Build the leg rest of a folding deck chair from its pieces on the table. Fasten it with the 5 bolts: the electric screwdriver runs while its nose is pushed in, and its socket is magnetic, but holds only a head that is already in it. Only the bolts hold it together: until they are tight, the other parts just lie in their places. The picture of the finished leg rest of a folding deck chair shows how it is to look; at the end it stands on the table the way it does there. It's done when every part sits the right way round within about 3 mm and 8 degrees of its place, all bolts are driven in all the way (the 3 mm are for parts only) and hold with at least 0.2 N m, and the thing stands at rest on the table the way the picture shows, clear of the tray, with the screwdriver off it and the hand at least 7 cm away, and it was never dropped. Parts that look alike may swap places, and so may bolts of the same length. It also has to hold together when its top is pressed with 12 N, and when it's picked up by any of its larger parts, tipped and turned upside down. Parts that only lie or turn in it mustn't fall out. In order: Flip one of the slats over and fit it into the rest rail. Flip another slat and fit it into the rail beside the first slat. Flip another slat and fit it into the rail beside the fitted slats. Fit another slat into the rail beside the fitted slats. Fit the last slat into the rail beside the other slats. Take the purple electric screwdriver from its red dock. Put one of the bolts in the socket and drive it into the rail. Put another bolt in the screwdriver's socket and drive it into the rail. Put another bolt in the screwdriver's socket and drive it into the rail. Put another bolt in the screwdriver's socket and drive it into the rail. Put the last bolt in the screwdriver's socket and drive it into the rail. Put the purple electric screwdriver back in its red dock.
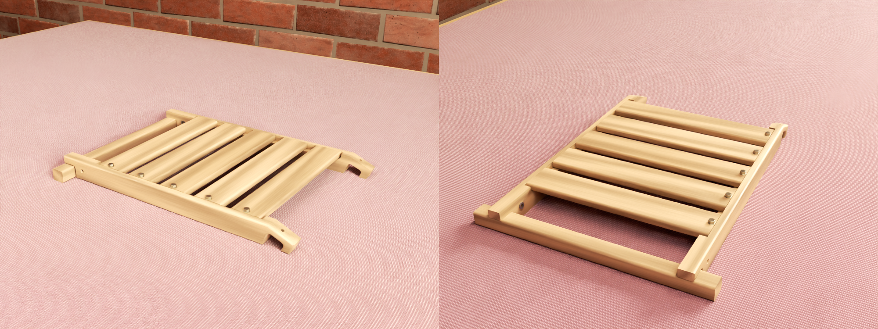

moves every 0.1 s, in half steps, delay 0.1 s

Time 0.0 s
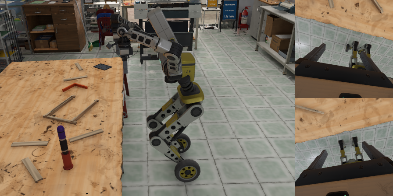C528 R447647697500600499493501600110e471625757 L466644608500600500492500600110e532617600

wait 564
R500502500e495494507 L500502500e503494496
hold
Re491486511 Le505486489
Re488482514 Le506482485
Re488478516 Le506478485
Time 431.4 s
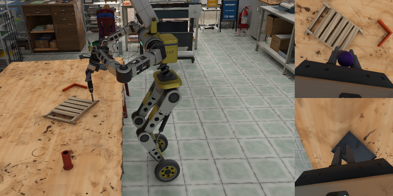C528 R404720818500600499404500471014e470637832 L398680653457590498500502600032e464647597

hold
hold
hold
hold
hold
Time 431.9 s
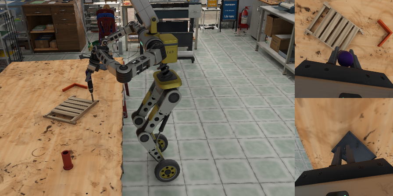C528 R404720818500600499404500471014e470637832 L398680653457590498500502600032e464647597

hold
L498508500
hold
L498510500
hold
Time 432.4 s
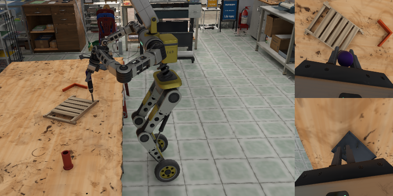C528 R404720818500600499404500471014e470637832 L398680653456590499500502600032e464647597

hold
hold
hold
hold
hold
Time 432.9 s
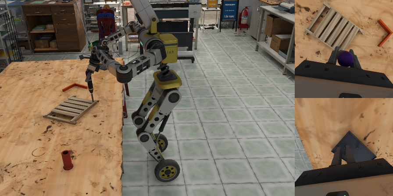C528 R404720818500600499404500471014e470637832 L398680653456590499500502600032e464647597

L498510500
hold
hold
hold
hold
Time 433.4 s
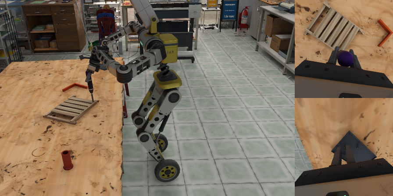C528 R404720818500600499404500471014e470637832 L398680653456590499500502600032e464647597

R500502500
R498506502 L496510501
R498512502500502500500
R498518502
R498520502502502500500
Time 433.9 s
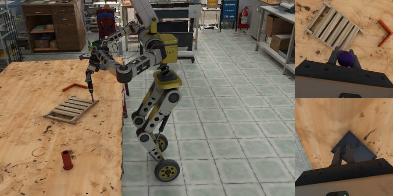C528 R404721819500600499404500472014e469638832 L398680653457590498499502600032e464647597

R498518500
R498512500
R498506500
R498504500
hold
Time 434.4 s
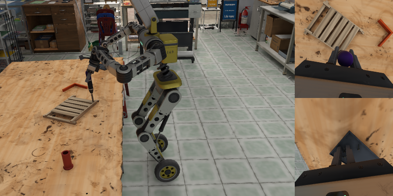C528 R404725819500600500404500473015e468639831 L398680653457590499500502600032e464647597

hold
R498502498500500500494
hold
R500502500500500500497
hold
R500504500500500500497
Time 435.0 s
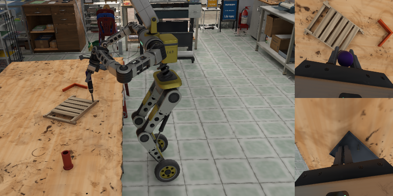C528 R404725819500600500404500473002e468639831 L398680653457590499500502600032e464647597

hold
hold
R500502500500500500504
hold
hold
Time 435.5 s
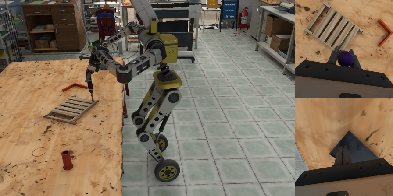C528 R404725819500600500404500472002e468639831 L398680653457590499500502600032e464647597

hold
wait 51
R500500500 L498508502
R500494500 L498504500
R498484498 L498502498503500504500
R497474492498494500500 L501498494507500505500
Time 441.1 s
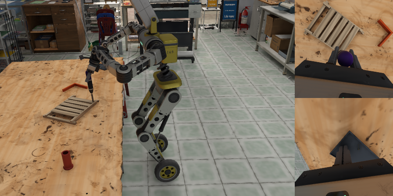C528 R404723819500600500404500473002e469638832 L398680653457590499500501600032e464647597

R499468480496486499500 L504496485513500506500
R499466464492476499500 L508500473521500509500
R499466448488462500500 L511500464526500511500
R501470431484450500500 L513502462528502512500
R497476418482440502500 L513506462528500512500
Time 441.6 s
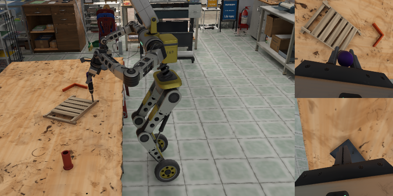C528 R404715807502600492415497447002e469637832 L401680645450585516501482598032e478650587

R498482407480434505500 L515508460530500512500
R497484404477432507500 L513510460528500510500
R499484403477432509500 L511512462525500509500
R499486403476432513500 L510510468521498507500
R497486404476432515500 L507506477515498506500
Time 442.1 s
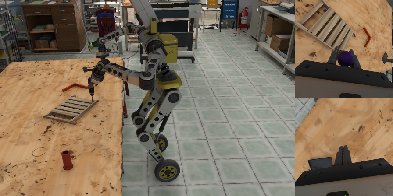C528 R404710784505597476458480412002e464639830 L404683636443574536504459591032e495650581

R497486404476432517500 L504502485507500505500
R497486404475434522500 L501496496502500502500
R499486403473436524500 L500490500
R501482403473436526500e465508480 L500480502
R502480405473438528500 L501470504
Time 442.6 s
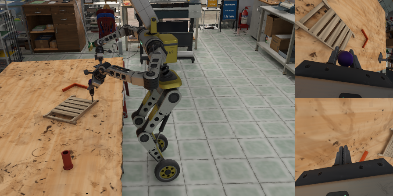C528 R403706755508589456528455415002e454644825 L404681633441571539504454589032e501649580

R500480407474440530500 L501458510
R500482409472440532500 L501450524502502500500
R500482407472442534500 L499444538
R498482406471444538500 L501442554502502500500
R497482404471446540500 L501440568502502502500e449490513
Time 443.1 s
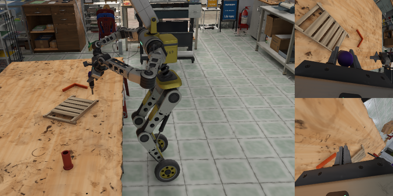C528 R403701733511580441575455452002e446647819 L404670640442571540505454589032e497648580

R497484404471448540500 L500442579502504502500
R498482406469450542500 L501446583504504499500
R500484409471454542500 L502452578504504499500
R501484415475460538500 L502460564
R504488421480468531500 L500470548502502500500
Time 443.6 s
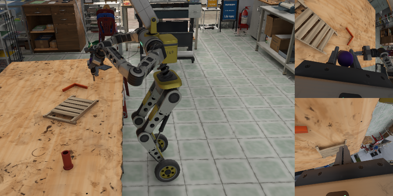C528 R403697707514567427599483503002e437656808 L405656660443570543508452587032e481646585

R507490430485478524500 L500482530502502500500
R509494442490486515500e481506466 L500488516
R508496457495494507500 L501494506
R504500469498498502500
R504502481
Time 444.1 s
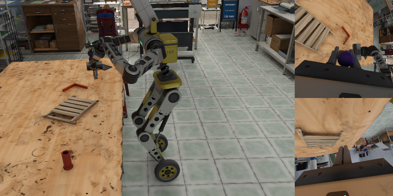C528 R405695691516562423598500520002e430660796 L405652666444570544508452587032e474644589

R503500490
hold
hold
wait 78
R500498500
R500494498
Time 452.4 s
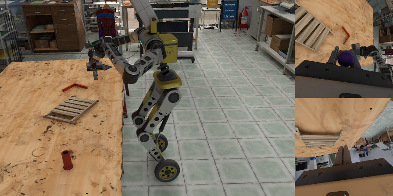C528 R405695689516562423598500520002e430660795 L405652666444570544508452587032e474644589

R497490496
R495484493
R495482493
R497484494
R499488494
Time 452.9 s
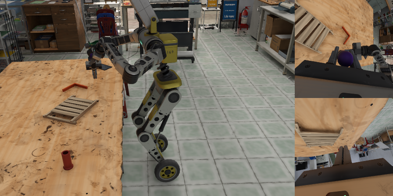C528 R404692688516562423598500520002e429659794 L405652666444570544508452587032e474644589

R501490494
R501490492
R503486492
R503484492
R501486492
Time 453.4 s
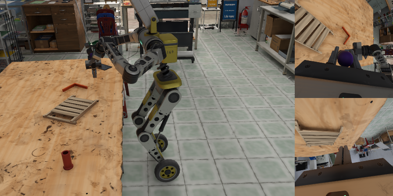C528 R404690687515563424598500520002e428657793 L405652666444570544508452587032e474644589

R501488492
hold
hold
R500494498
R500498500
R500500502
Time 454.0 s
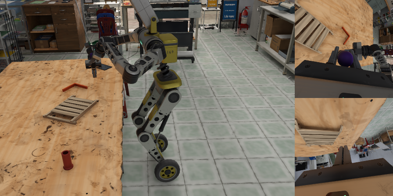C528 R404689686516563424598500520002e427658793 L405651666443570544508451587032e474644589

R500500500
hold
hold
hold
R500496500
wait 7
